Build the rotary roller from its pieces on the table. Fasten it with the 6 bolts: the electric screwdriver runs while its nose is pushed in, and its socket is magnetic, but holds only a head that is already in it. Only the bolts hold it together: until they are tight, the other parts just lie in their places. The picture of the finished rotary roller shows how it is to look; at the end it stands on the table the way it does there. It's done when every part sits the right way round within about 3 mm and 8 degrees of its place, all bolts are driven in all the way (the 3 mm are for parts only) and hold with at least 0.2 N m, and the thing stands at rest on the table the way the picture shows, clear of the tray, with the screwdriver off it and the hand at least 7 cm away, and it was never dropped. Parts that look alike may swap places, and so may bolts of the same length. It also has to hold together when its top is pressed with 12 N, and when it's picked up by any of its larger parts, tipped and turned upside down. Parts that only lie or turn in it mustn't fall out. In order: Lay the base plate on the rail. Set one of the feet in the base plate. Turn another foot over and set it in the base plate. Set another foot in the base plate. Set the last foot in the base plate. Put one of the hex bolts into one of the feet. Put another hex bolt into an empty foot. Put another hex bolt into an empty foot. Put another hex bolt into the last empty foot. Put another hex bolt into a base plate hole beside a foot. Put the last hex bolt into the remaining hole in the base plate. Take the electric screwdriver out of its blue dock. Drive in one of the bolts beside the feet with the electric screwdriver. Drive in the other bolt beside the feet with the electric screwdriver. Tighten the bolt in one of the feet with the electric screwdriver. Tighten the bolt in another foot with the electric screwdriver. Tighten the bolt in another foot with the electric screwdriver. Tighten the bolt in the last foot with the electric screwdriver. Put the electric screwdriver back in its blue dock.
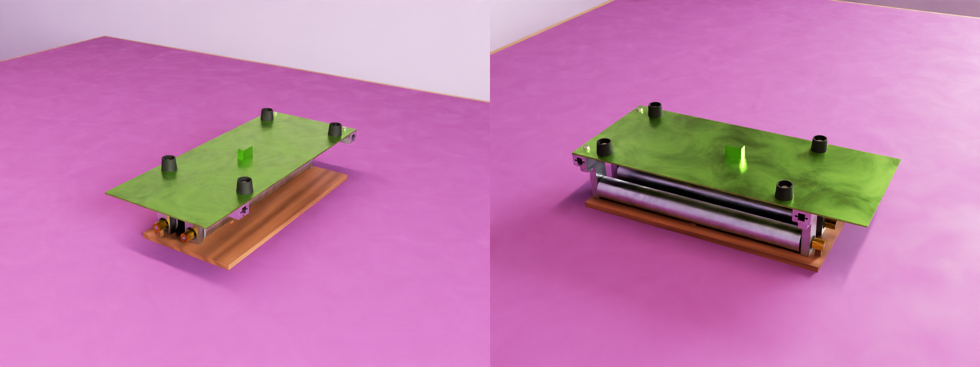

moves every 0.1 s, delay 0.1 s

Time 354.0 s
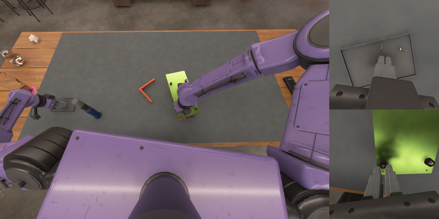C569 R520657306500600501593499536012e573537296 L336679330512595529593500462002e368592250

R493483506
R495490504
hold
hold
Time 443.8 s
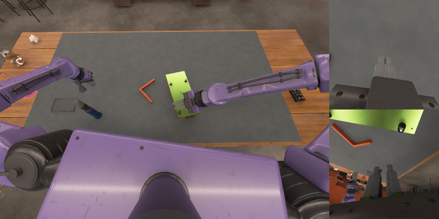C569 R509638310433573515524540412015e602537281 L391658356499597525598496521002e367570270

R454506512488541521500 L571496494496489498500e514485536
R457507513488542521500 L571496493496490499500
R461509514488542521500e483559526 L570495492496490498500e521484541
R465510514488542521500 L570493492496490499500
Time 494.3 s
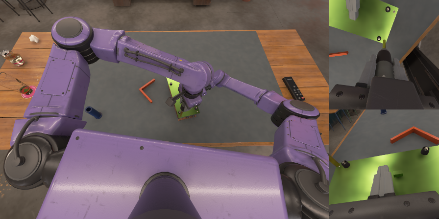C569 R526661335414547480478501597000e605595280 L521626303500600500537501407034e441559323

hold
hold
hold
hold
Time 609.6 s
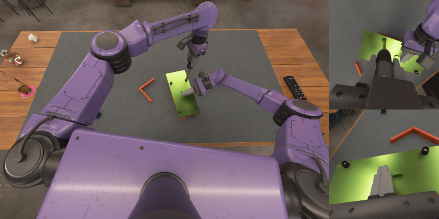C569 R525659335414547480477501597000e606594280 L533622362500600501537501407034e461565319

hold
hold
hold
hold
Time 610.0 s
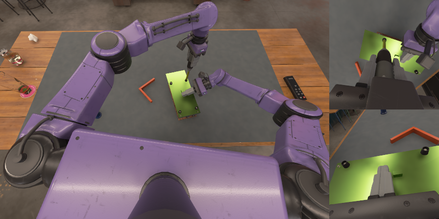C569 R525659335414547480477501597000e606594280 L533622362500600501537501407034e461565319

hold
hold
hold
hold
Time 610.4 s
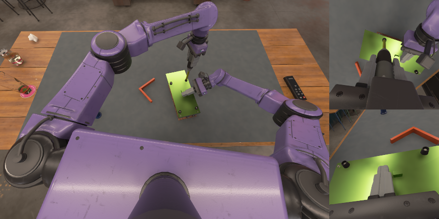C569 R525659335414547480477501597000e606594280 L533622362500600501537501407034e461565319

hold
L500501500e502505500
Re499500500 L500503500
L500504500e501506500
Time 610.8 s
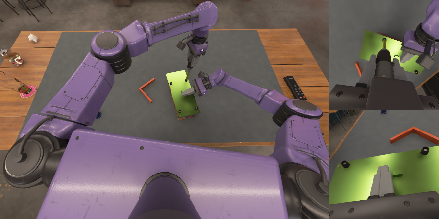C569 R526659335414547480477501597000e606594280 L533622362500600501537501407034e461565319

Re497497500 L500506501
L500507501e501506500
Re497497500 L500507501
Le501506500
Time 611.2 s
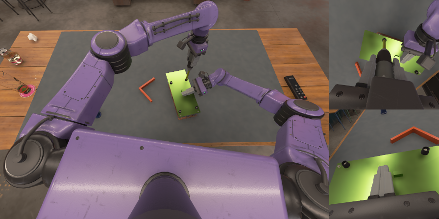C569 R526659335414548480478501597000e606594280 L533622363500600501537501407034e461565319

Re498497500
L500506501e501506500
Re498497500 L500505501
Le501506500
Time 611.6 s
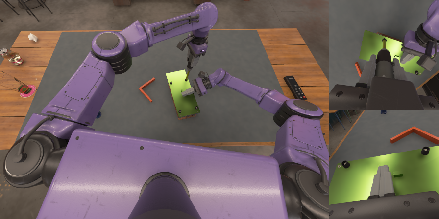C569 R526659335414548480478501597000e606594280 L533623363500600501537501407034e462566320

Re498497500
L500506501e502506500
Le501504500
Re499499500
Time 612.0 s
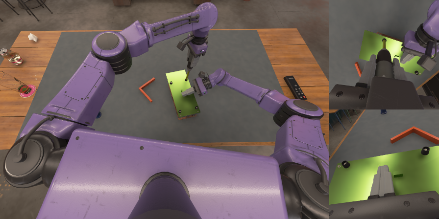C569 R526659335414548480478501597000e606594280 L533623363500600501537501407034e462566320

Le501506500
Re498497500
Le501505500
Re498497500 L500505501
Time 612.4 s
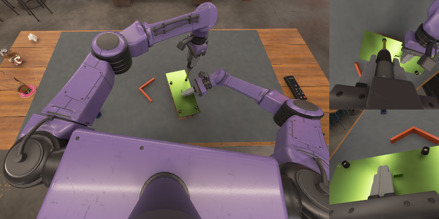C569 R526658335414547480478501597000e606594280 L533622363500600501537501407034e462566319

Le501506500
Re498497500
Le501506500
Re497497500
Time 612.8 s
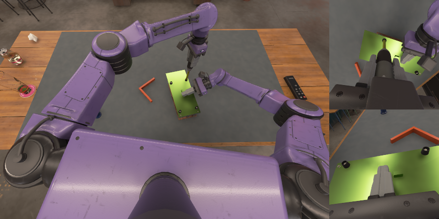C569 R526658335414547480478501597000e606594280 L533622363500600501537501407034e462566320

Le500506500
Re497497500 L500505501
Le500505500
Re498496500
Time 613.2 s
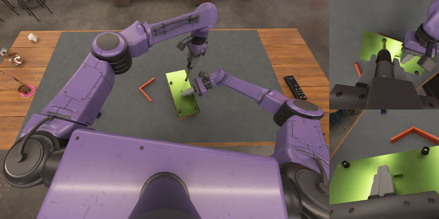C569 R526658335414547480478501597000e606594280 L533622363500600501537501407034e462566320

Le500505500
Re497496500
Le500506500
Re497497500
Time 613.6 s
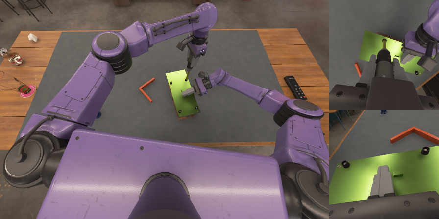C569 R526658335414548480478501597000e606594281 L533623363500600501537501407034e462566320

Le500506500
Re498497500
L500506501e500505500
Re497497500
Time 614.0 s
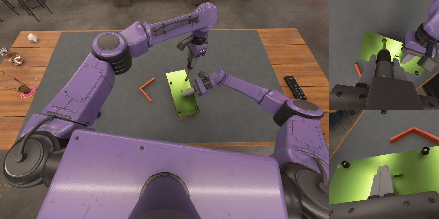C569 R526658335414547480478501597000e606594280 L533623363500600501537501407034e462566320

Le501505500
Re497497500
L500506501e501506500
Re497497500 L500505501
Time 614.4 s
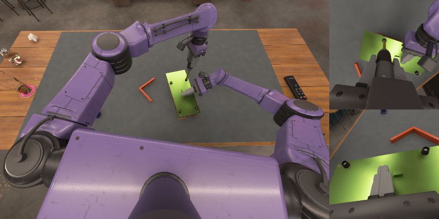C569 R526658335414547480478501597000e606594280 L533623363500600501537501407034e462566320

Le501506500
Re497497500 L500505501
Le501506500
Re497496500
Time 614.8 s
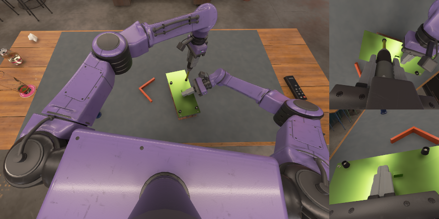C569 R526658335414547480478501597000e606594280 L533623363500600501537501407034e462566320

Le501505500
Re497496500
Le501505500
Re497497500
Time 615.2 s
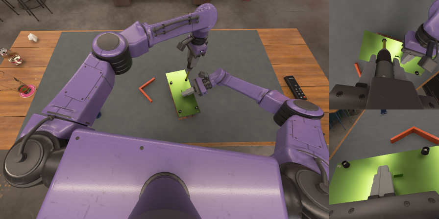C569 R526658335414547480478501597000e606594281 L533623363500600501537501407034e462566320

Le500506500
Re497497500
Le500506500
Re497497500
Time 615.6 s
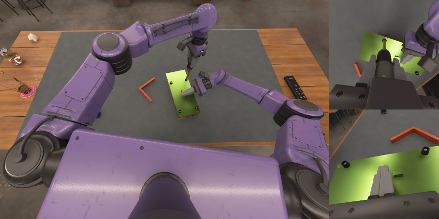C569 R526658335414547480478501597000e606594281 L533623363500600501537501407034e462566320

Le501505500
Re497497500
Le501505500
Re497497500
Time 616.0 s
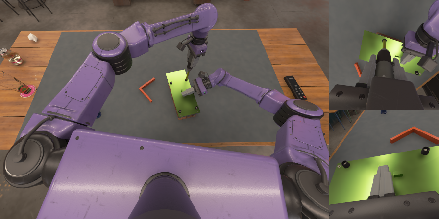C569 R526658335414547480478501597000e606594280 L533623363500600501537501407034e462566319

Le500505500
Re497497500
Le500505500
Re497497500
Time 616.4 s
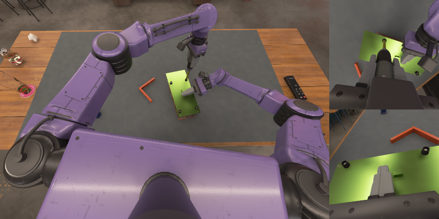C569 R526658335414547480478501597000e606594280 L533623363500600501537501407034e462566319

Le500506500
Re497496500
Le501506500
Re497496500
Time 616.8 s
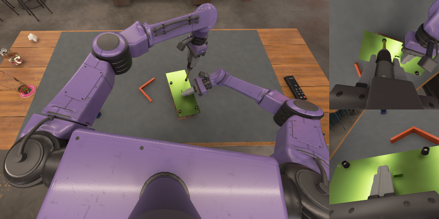C569 R526658335414547480478501597000e606594280 L533623363500600501537501407034e462566320

Le501505500
Re497497500
Le500505500
Re497497500
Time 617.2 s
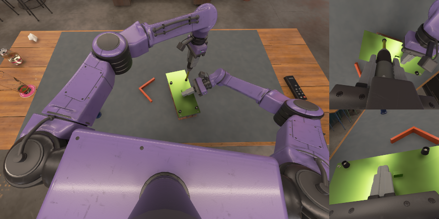C569 R526658335414547480478501597000e606594281 L533623363500600501537501407034e462566319

Le500506500
Re497497500
Le501505500
Re497497500
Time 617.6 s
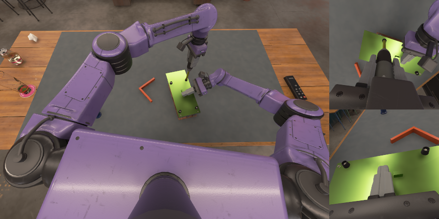C569 R526658335414547480478501597000e606594281 L533623363500600501537501407034e462566320

Le501505500
Re497497500
Le500506500
hold
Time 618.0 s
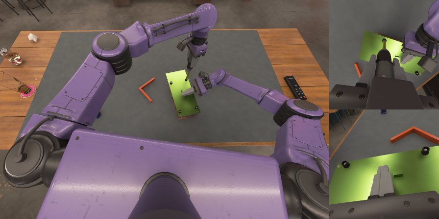C569 R526658335414547480478501597000e606594280 L533623363500600501537501407034e462566319

hold
hold
hold
hold
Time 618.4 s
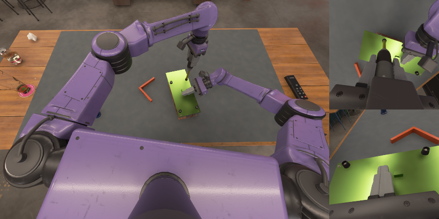C569 R526657335414548480478501597000e607593280 L533622363500600501537501407034e462565319

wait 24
L500504501
L500503501
L500500501
L500498501
L500497501
L500497501
L500495501
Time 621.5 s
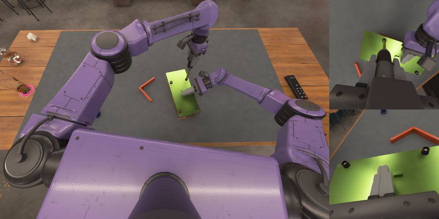C569 R525657335414547480477501597000e607593280 L533621363500600501537501407034e462565319

L500493500
L498488499
L495482498
L487476496
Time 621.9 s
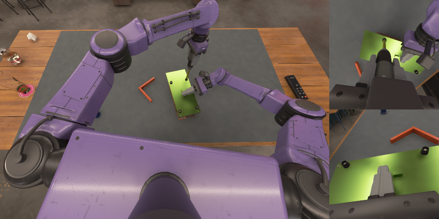C569 R525657335414547480478501597000e607593280 L533619362500600500537500407034e461564319

L475471492e467484507
R500501499 L461469487
R500496499 L448471483
R500487498 L440475479e430483504
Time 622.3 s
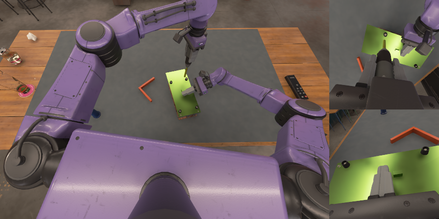C569 R525657335414547480478501597000e607593280 L527611360500600501537501407034e453559321

R500474495 L435480477
R503463488 L433484474499500501500
R508458476 L433487473e430492489
R513458464 L433489472
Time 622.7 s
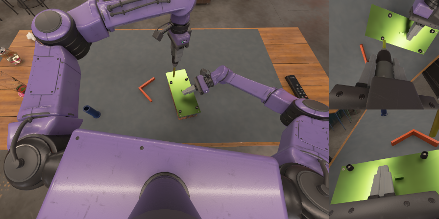C569 R526651333415548480478501597000e610590278 L509605354501600501537501407034e431554321

R518462454 L433490472
R520465448500500501530 L433491473e435499474
R521467446 L433492473
R519470450 L433493473
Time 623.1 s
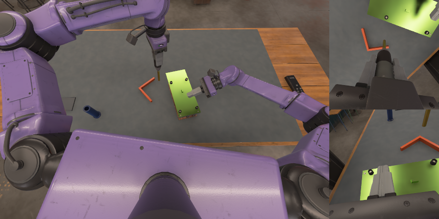C569 R530640321415549481478501598013e620583267 L488602346500600501537501407034e410553316

R516475460 L433494474
R511482473499499500500 L432496474e443509457
R506490485 L431497475
R503495493 L431497476
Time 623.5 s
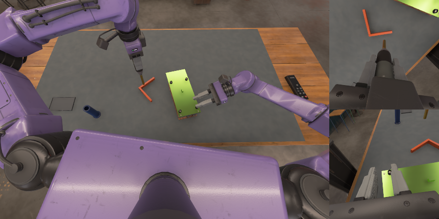C569 R535631308415548481479500598030e627578254 L468600339500600501537501407034e391553305

L431497475
L433497473
L434498472
L435499472
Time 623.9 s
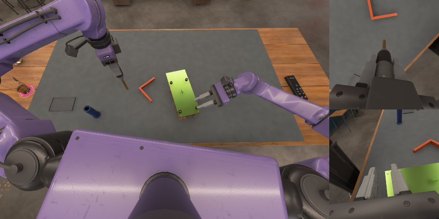C569 R536630306415548480478501598030e628577252 L447600332500600501537501407034e376558288

L434500473
L433502474
L432504474
L431507474
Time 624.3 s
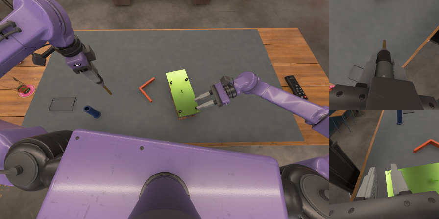C569 R536630306415548480478501597030e628577252 L427600324500600501537501407034e367566269

L431510475
L435514476
L442519478
L453521482
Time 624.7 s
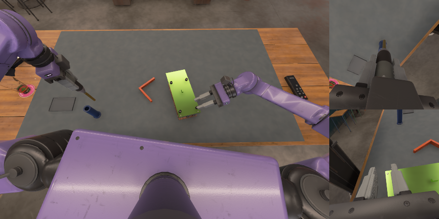C569 R536630306415548480478501597030e628577252 L406602317500600501537501407034e365575249

L467521487
L480516492
hold
hold
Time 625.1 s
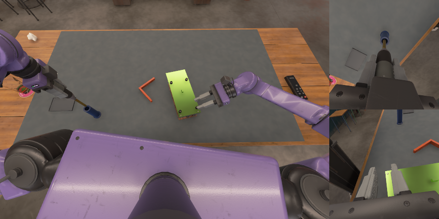C569 R536630306415548480478501597030e628577252 L394609312500600501537501407034e367581238

hold
L500500500
hold
hold
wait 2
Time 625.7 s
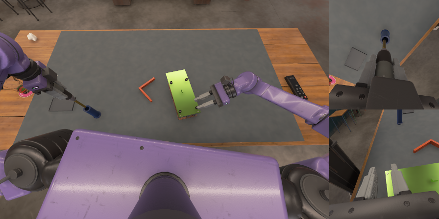C569 R536630306415548480478501597030e628577252 L393610312500600500537501407034e367582237

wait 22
L500501499
L500505499
L500512498
L499523498
L499533499
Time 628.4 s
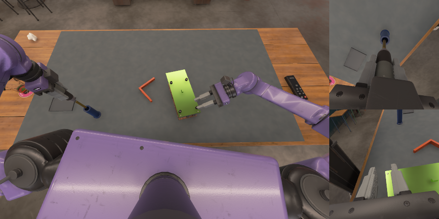C569 R536630306415548480478501597030e628577252 L393612312500600500537500407034e367583236

L500542499
L501547499
L501550499
L501547499
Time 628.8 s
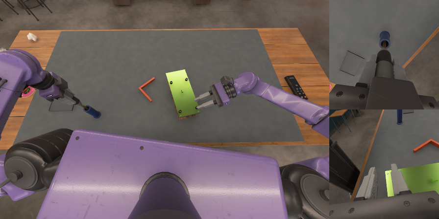C569 R536630306415548480478501597030e628577252 L392625312500600500537500407034e369588233

L501540500
L501529500
L501519500
L501511499
